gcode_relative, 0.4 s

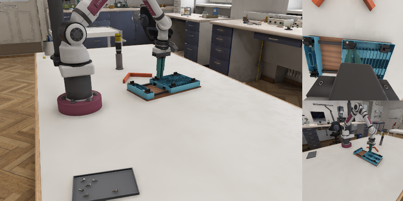R 399 120 814, -2 10 -99, 98 22 0, 6. Camera -106 -1009 1186, 35 86 -38, 93 -38 0

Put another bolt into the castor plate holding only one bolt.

G91 G1 X-0.1 Y0.0 Z-1.3 A0.0 B0.0 C0.0 S5.1
